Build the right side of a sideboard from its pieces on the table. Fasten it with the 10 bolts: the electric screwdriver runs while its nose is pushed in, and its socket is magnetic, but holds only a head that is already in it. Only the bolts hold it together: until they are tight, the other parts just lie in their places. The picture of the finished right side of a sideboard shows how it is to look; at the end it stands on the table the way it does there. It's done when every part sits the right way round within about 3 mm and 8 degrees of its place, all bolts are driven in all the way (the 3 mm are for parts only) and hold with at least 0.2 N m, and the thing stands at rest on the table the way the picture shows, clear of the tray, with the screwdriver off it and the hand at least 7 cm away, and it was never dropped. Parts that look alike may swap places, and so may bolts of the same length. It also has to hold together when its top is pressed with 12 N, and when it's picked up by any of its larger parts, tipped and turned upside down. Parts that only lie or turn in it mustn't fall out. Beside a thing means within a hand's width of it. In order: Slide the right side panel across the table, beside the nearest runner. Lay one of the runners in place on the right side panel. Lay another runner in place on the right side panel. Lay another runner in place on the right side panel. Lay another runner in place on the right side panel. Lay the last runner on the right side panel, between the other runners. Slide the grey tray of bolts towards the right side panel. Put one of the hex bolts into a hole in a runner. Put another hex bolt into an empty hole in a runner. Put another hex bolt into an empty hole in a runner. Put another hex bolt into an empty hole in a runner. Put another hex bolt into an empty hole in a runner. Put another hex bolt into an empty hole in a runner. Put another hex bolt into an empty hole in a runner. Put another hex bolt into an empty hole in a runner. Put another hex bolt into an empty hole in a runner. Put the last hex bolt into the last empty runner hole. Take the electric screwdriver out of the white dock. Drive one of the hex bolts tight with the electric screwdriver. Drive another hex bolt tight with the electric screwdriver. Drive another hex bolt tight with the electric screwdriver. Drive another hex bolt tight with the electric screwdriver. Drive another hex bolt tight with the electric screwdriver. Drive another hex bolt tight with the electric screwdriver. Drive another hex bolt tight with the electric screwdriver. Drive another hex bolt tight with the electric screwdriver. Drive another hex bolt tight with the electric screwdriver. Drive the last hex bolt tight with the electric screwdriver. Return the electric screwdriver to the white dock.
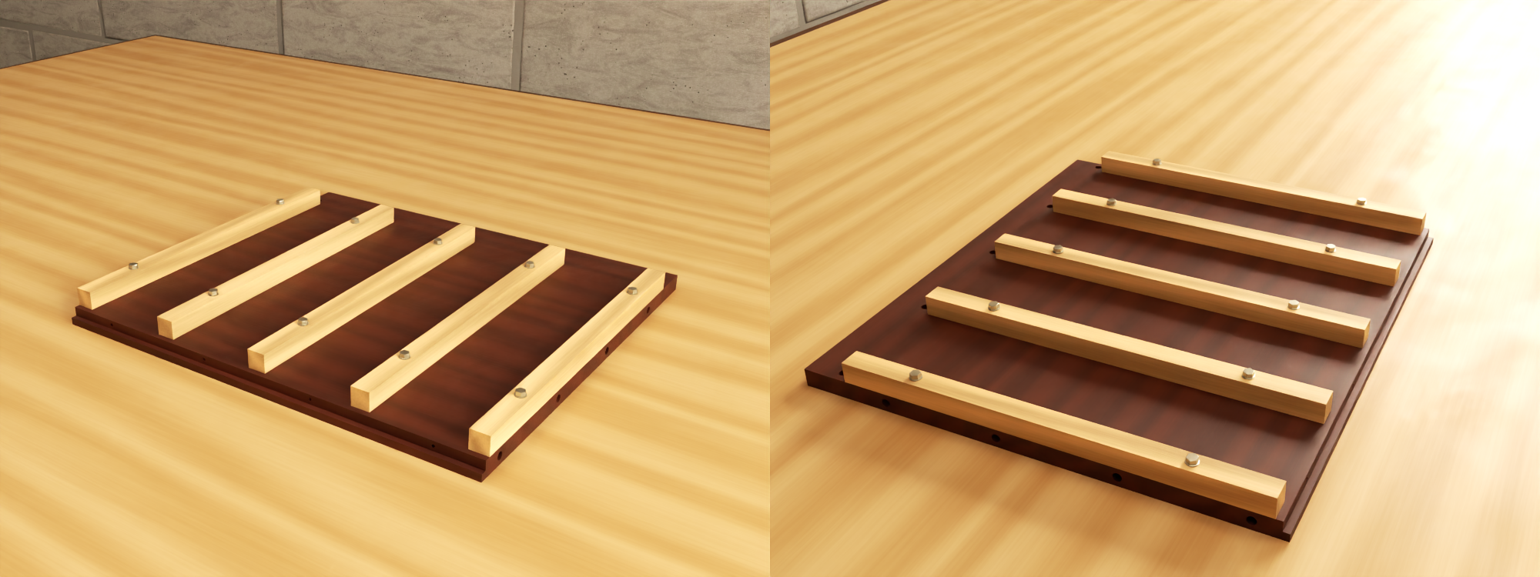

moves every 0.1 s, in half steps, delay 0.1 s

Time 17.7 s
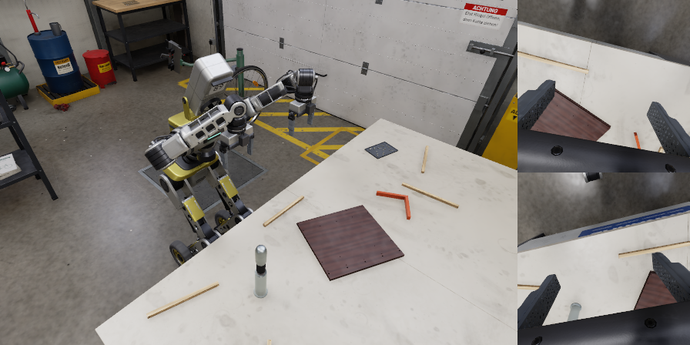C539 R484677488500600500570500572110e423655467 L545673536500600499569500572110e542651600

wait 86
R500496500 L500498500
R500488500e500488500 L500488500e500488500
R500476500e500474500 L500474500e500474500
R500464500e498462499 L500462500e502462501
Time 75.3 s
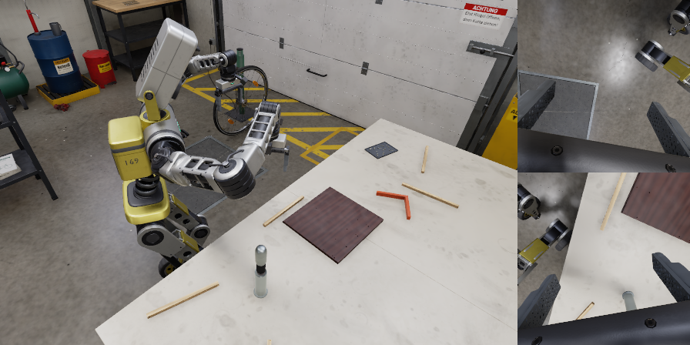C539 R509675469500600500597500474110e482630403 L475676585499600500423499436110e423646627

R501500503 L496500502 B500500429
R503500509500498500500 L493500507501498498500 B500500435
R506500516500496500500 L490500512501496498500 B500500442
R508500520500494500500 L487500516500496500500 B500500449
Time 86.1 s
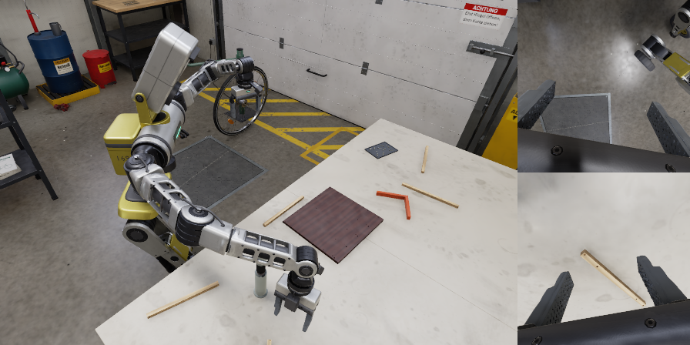C539 R524722362488597480586500449070e462652388 L488676571500600501413500450110e447648623

R457546445500464500500
R451552439500458500500
R453556440500458500500e459512475
R463552451497464501500
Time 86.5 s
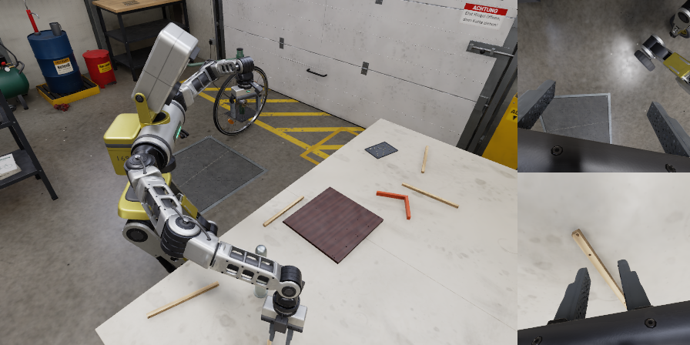C539 R514733349494597478597500477034e451656380 L488676571500600501413500450110e447648623

R474548466497472501500
R485546478
R490544486500496500500
R496538495
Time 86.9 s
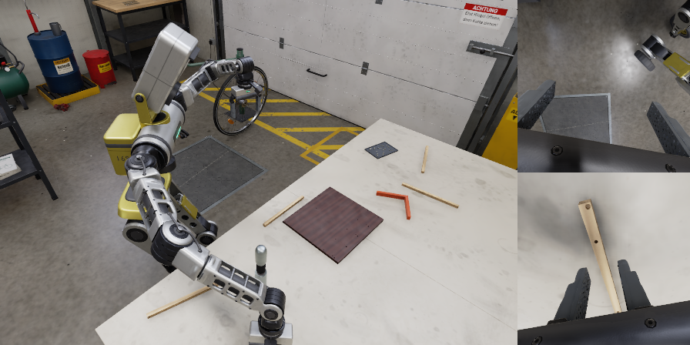C539 R510742342498597476600501494034e450659379 L488676571500600501413500450110e447648623

R498530499
R502516501
R500504500500500500466
hold
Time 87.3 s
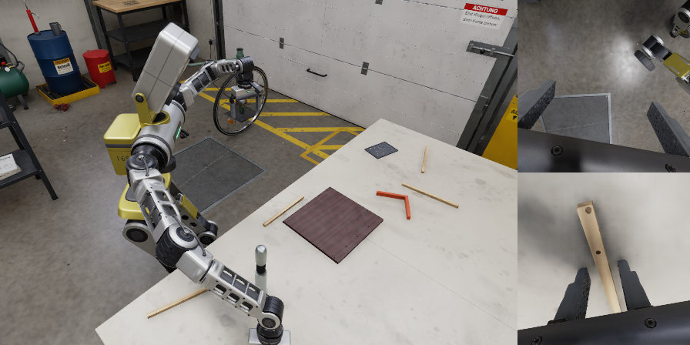C539 R509749342498597476600501494034e452662381 L488676571500600501413500450110e447648623

hold
hold
hold
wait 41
R500490500
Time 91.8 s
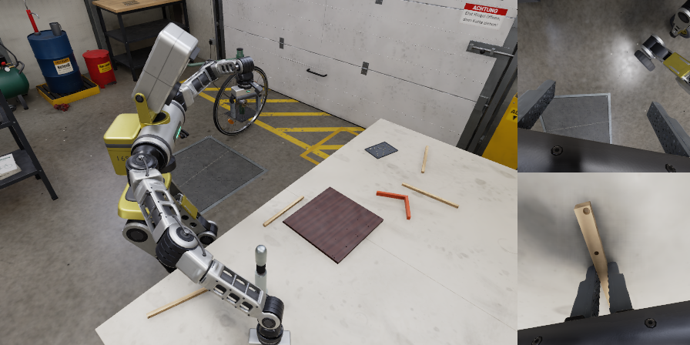C539 R509749342498597476600501494011e452662381 L488676571500600501413500450110e447648623

R503474499
R502454501
R500432507
R494418520
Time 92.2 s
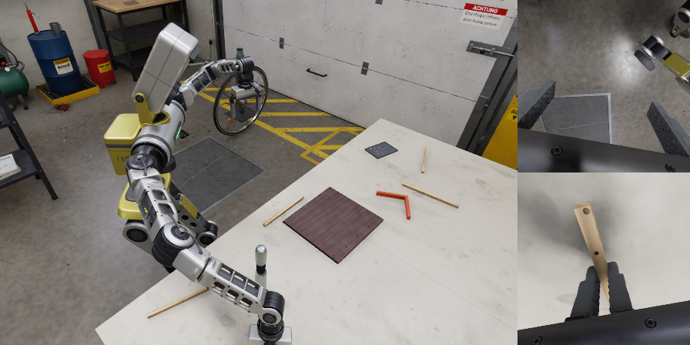C539 R509741342498597476600501494011e450659380 L488676571500600501413500450110e447648623

R487416537502494501500
R482422553503490502500
R475432563505490503500
R471438569505490503500
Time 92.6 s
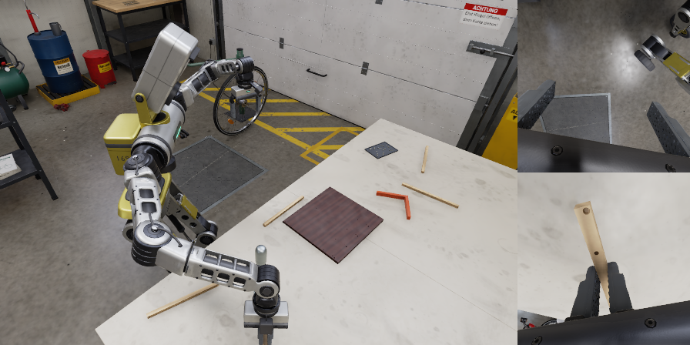C539 R506724351499597477600501499011e439652375 L488676571499600501413500450110e447648623

R471440572505488503500
R472442575505488503500
R476444576505488503500
R475444577507488504500
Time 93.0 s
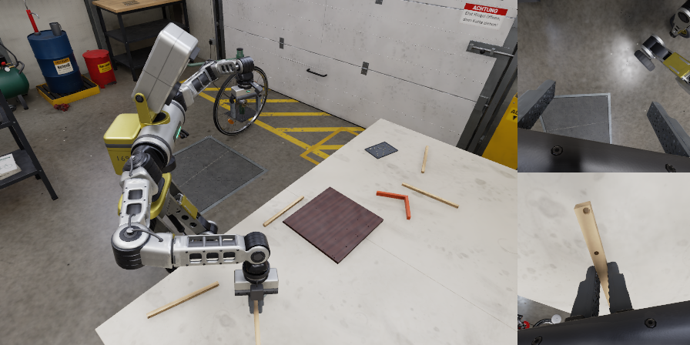C539 R500710367499598480600502508011e429651372 L488676571499600501413500450110e447648623

R473444578507488504500
R475444577505488503500
R480446578505488503500
R484448583505488503500e514478504
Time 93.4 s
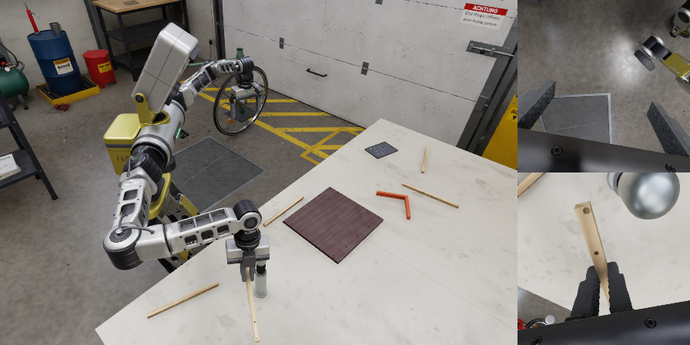C539 R494696385499599483598504518011e426650371 L488676571500600501413500450110e447648623

R487450585505488503500
R490452587505486503500
R498456590507486504500
R504458592508484503500
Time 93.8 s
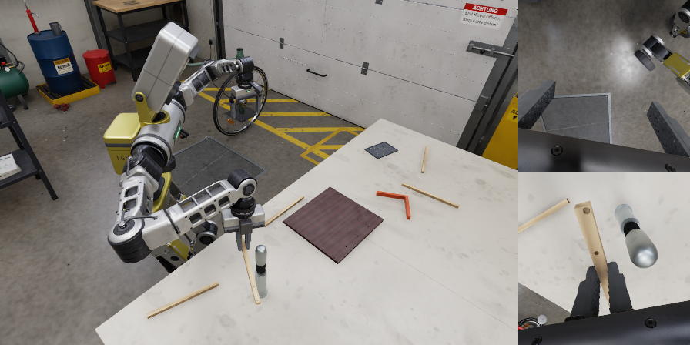C539 R492686404499599486596505528011e432644373 L488676571500600501413500450110e447648623

R509462592508480503500e548460522
R511468591508478503500
R516474592509476501500
R520480593509476501500
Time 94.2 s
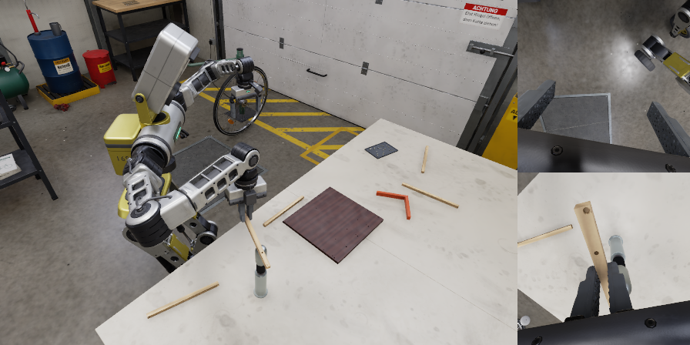C539 R494678424500600491590504543011e444636379 L488676571500600501413500450110e447648623

R524486595509476501500
R528490593509478501500e557468545
R529492586509480501500
R526492570507482500500
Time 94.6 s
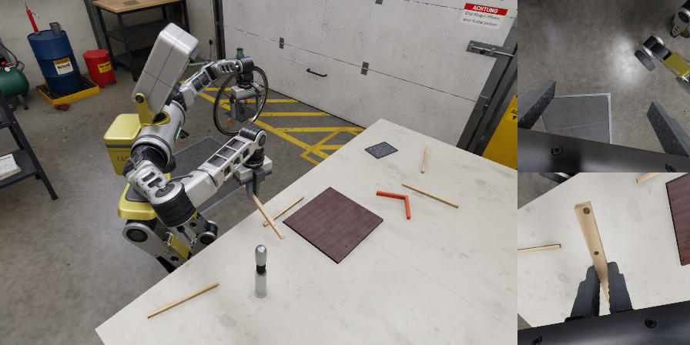C539 R499676444499600497581502558011e456630389 L488676571500600501413500450110e447649623

R517496550506488499500
R510500528504494498500
R502500511
R500500500500498500500
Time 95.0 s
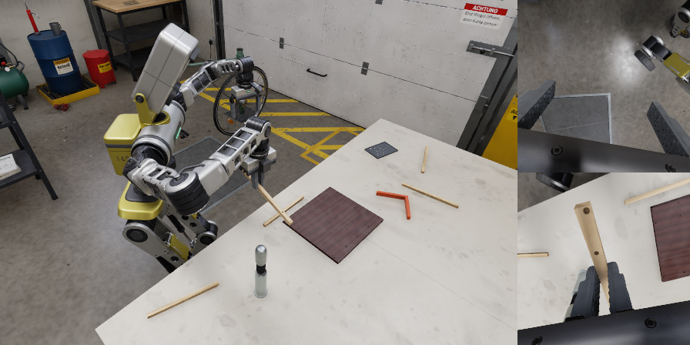C539 R502675452500600500578500563011e461629393 L488676571500600501413500450110e447649623

hold
R500500500
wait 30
L500500500500498500460
R502502504503502499500 L504504493496492499460
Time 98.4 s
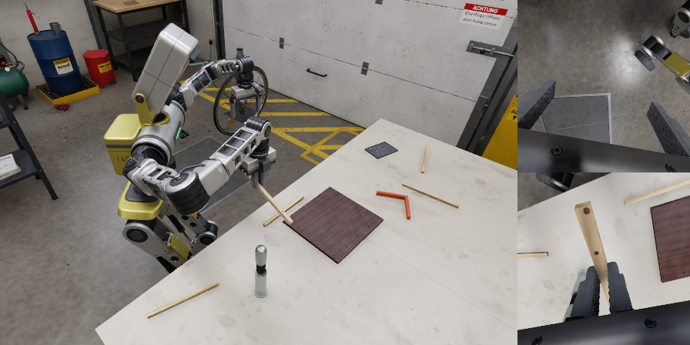C539 R502675451500600500577500563011e461629393 L488676571500600501413500450110e447649623

R503504509508502498500 L510508488488482499460
R505506515514502500500 L516512479480470501466
R504506519519502500500 L520516473474458502500
R507508526524502499500 L525520469469450503500
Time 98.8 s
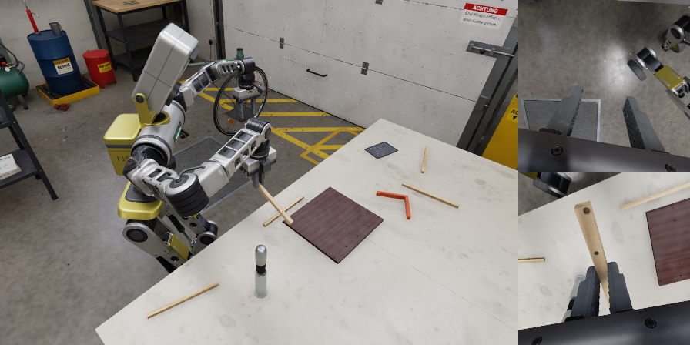C539 R502676453500600506578496562011e461630392 L491677569500600492421495439039e447650623

R510508533529502500500 L529522467467448507500
R510508535533504500500 L531520463465448510500
R512508537536504500500e491522485 L531518463464448515500
R511510538538504501500 L529518464463450519500
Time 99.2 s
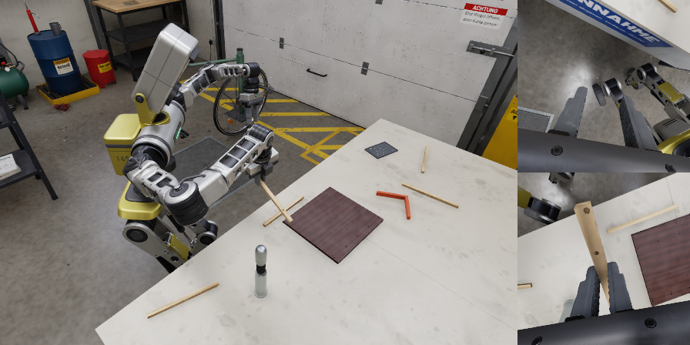C539 R504678460500596527579484559011e460635389 L497682561503595469450474417040e445653625

R511510538538504501500 L529518464464450522500
R511508538536504500500 L529518464465452525500
R509504537536504500500 L529518467464454526500
R509504537538504501500 L528518468464458529500
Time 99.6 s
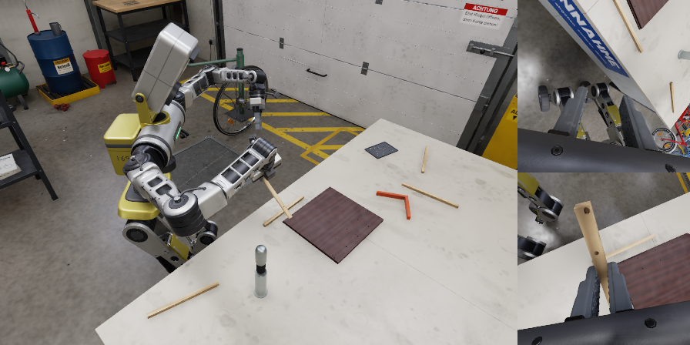C539 R506680470500584555581468548011e458643386 L504686552505582443494443418040e444657625

R512504537538502501500 L529516467463460531500
R512506537538502501500 L529514467462462535500
R512506537537504503500 L528514468463464538500
R510504535537504503500 L528516468462466540500e512514493
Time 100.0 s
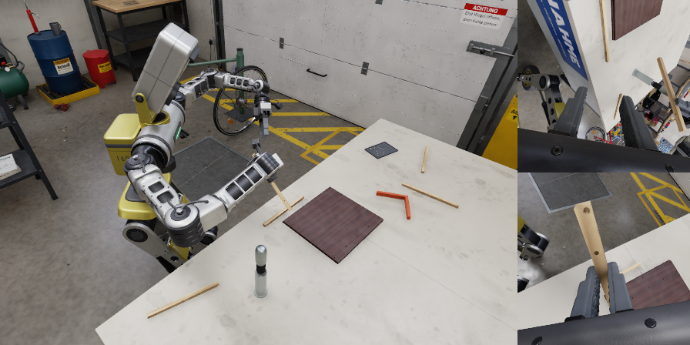C539 R508681477500567574583458538011e458649385 L510690546507567426528427437040e445660624

R510502535537502503500 L528516465462468542500
R510502535537502503500 L528512465461472544500
R511502534537502503500 L523512465461476544500
R511502534537502503500 L519510467463480545500
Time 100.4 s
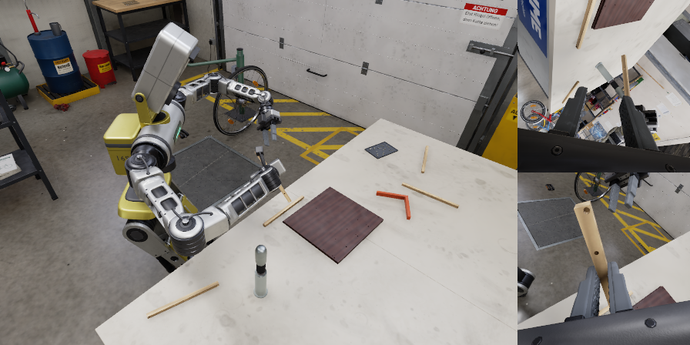C539 R511681485501544590584452523011e459658385 L516693538509545411563428470040e448664622

R510502533537500503500 L518508466464484543500
R510504528535500502500e507550514 L518508462474488533500
R510504525531502501500 L517512456485494519500
R507502522525502502500 L515516448494498508500
